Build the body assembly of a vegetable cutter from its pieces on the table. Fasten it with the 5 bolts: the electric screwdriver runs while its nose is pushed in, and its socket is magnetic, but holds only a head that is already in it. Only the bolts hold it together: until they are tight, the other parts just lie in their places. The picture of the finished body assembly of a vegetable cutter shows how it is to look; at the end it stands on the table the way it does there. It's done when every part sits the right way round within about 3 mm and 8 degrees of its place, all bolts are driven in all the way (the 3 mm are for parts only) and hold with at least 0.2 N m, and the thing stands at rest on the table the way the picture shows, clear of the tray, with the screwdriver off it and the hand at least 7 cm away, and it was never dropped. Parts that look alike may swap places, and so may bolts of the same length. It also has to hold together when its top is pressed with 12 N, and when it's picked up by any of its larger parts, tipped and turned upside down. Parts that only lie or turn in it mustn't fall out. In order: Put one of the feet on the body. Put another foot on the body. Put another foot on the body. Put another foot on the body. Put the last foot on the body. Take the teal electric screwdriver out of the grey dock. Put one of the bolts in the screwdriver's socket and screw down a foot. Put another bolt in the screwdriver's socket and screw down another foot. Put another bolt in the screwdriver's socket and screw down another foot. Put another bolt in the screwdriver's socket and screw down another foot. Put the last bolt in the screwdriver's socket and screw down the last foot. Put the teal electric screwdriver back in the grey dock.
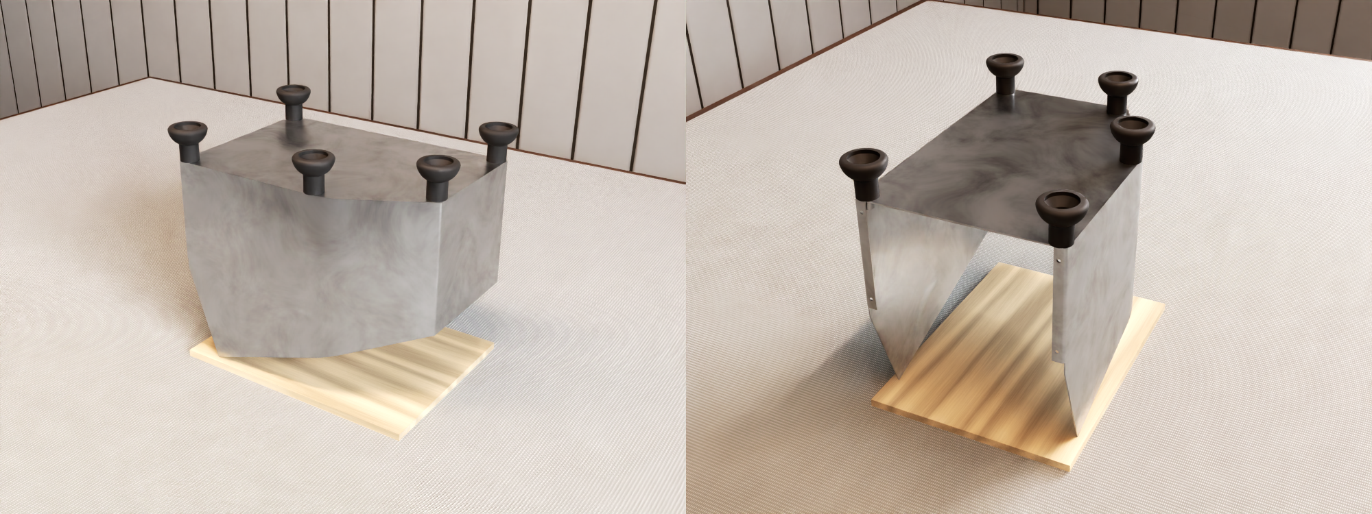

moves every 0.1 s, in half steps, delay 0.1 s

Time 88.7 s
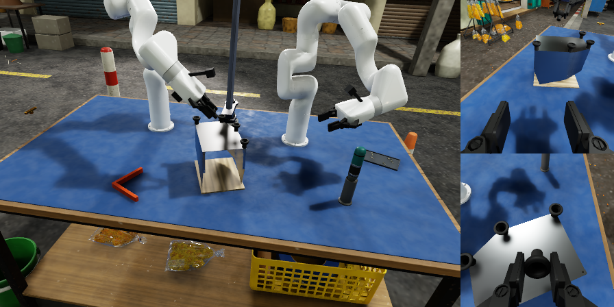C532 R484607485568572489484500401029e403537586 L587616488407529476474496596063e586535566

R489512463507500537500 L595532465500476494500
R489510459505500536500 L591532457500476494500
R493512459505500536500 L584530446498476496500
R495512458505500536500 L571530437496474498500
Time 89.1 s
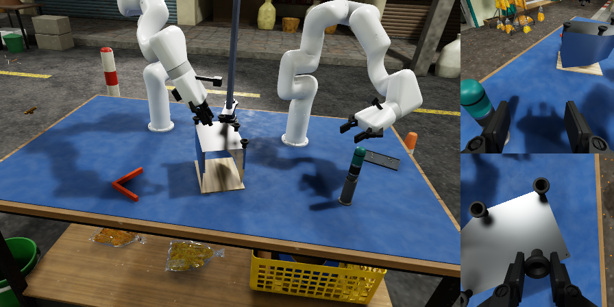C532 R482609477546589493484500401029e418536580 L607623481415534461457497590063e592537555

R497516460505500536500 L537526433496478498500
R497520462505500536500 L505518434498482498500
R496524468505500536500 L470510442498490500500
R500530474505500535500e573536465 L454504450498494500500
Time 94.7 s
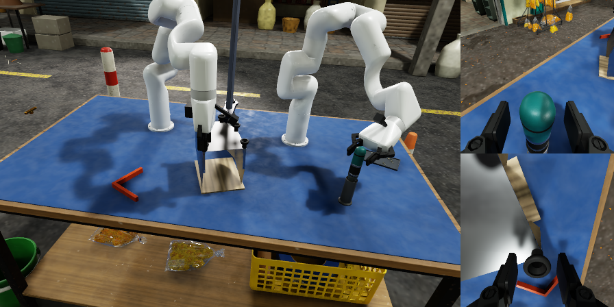C532 R480625464501600500484500401046e448547565 L605628457424534445441500581063e593539546

L500500500500500500460
L500500500500500500460
hold
L500500500500500500460
L500500500500500500460
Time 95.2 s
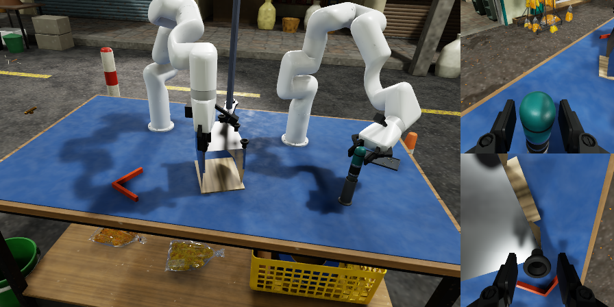C532 R480625464501600500484500401046e448547565 L605628457424534445441500581045e593539546

L500500500500500500464
hold
hold
hold
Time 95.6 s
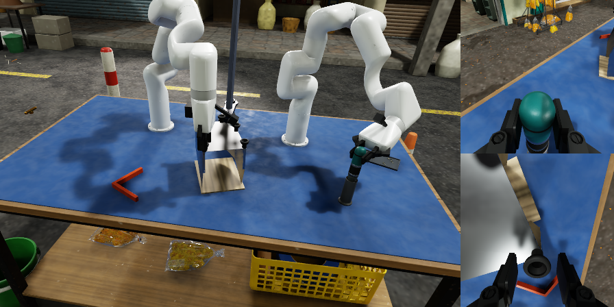C532 R480625464501600500484500401046e448547565 L605628457424534445441500581034e593539546

R500492500500500500516 L500492500
R500476500 L500476500
R506456494498500496500 L500452502
R517440487497500486500 L502432500
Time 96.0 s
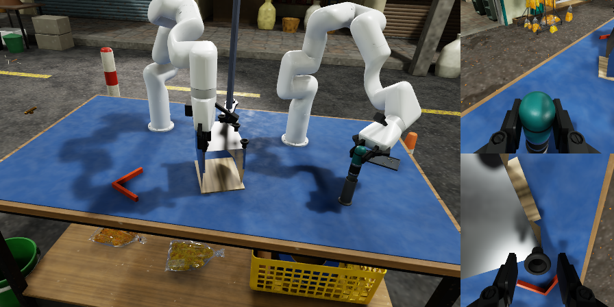C532 R481623464501600500484500401048e448547565 L605627457424534445441500581034e592538548

R536434477498500476500 L500418500
R553436466496500470500 L500410500
R567444461495500465500e506514476 L500404500
R572448455493500461500 L500404498
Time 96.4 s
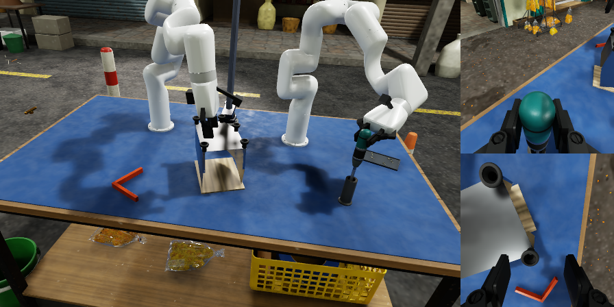C532 R488609459516599497484500401062e446547563 L605610457424534445441500581034e589536558

R572454455495500462500 L488410501500508498500
R576456456495500462500 L468410504502520494500
R579454460493500461500 L449418506505528490500
R581450464493500459500 L435430509505530492500
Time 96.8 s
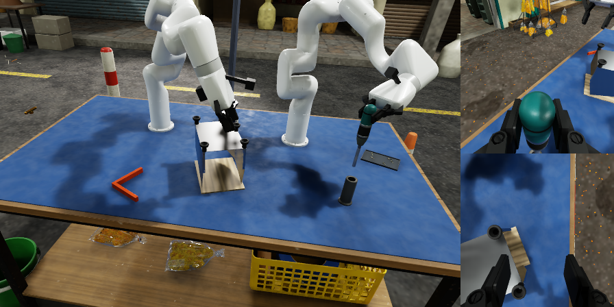C532 R503598450542590494484500401062e447551556 L602590458421537450446500584034e586535566

R574450477493500461500 L431438509502532494500
R567450493493500461500 L427442509500532496500
R555448518495500462500 L423446508500532498500
R537450543495502462500e478458554 L421450510502532500500
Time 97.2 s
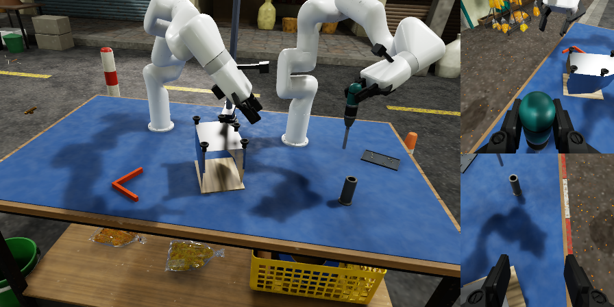C532 R520587445566575490485500401062e446553552 L587576460414542470468500595034e585535567

R523454566493502461500 L419456512502532502500
R510462577493500463500 L419460512500532504500
R509468573495500465500 L415464512499532508500
R523474568497500466500 L409466513499532510500
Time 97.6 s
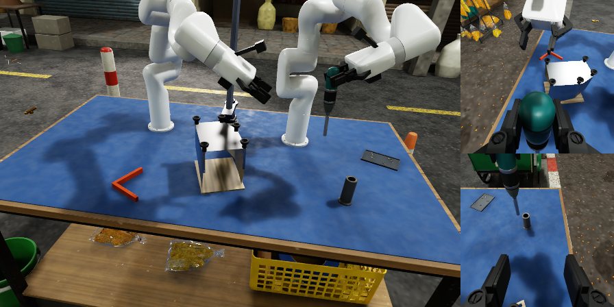C532 R525577457584553486484500401062e438543566 L570566462410542492491500600034e585535563

R542484549498500474500 L421474512499526510500
R559490518497500486500 L435482509499522508500
R564494501498500494500 L453490507502514506500
R552502498 L465494507500508504500
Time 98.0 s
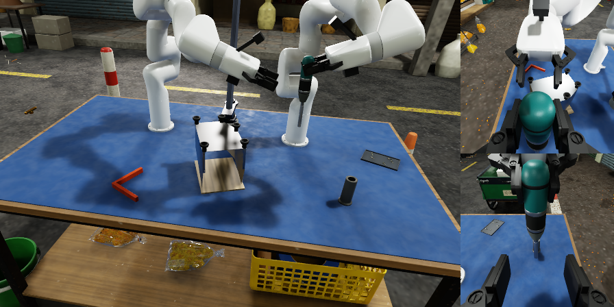C532 R534573468593535485484500401062e434540571 L552561465407536511512500599034e584535559

R535500495 L478496504
R522498496 L484498503
R516502497 L488498503
R510498499 L492498501
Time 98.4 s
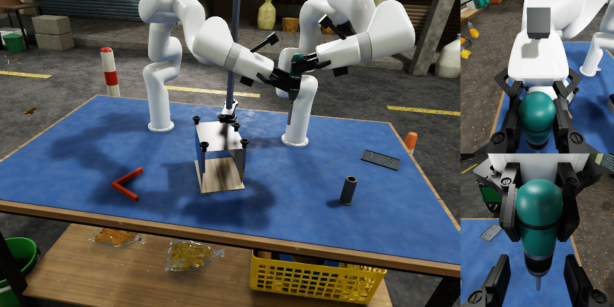C532 R542573467593534485484500401062e439542569 L546560466407534515516500599034e584535559

R506502498 L494498500
R506502496 L496498500
hold
L500500502
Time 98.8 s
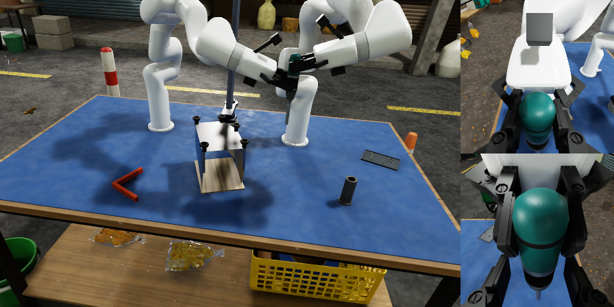C532 R544573467593534485484500401062e440542568 L545560466407534515516500599034e583535560

hold
L500498500
hold
hold
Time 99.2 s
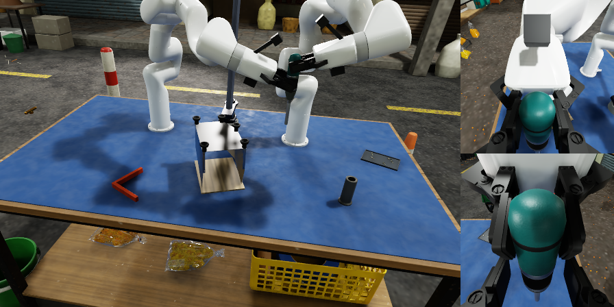C532 R545573466593534485484500401062e441543568 L544560466407534515516500599034e583535560

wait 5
R500500500500500500460
R500500500500500500460
R500500500500500500460
R500500500500500500460
R500500500500500500460
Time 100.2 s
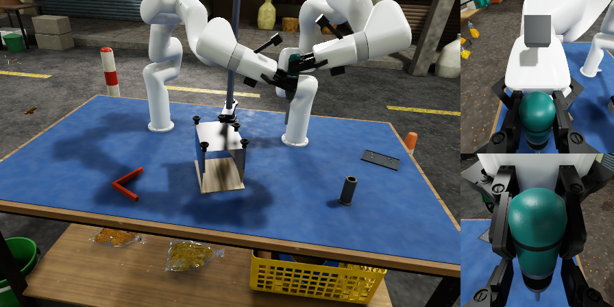C532 R544573466593534485484500401051e441543568 L544560466407534514516500599034e583535560

R500500500500500500460
R500498500500500500490
R500500500500500500490
R500500500500500500490 L500500500500500500526
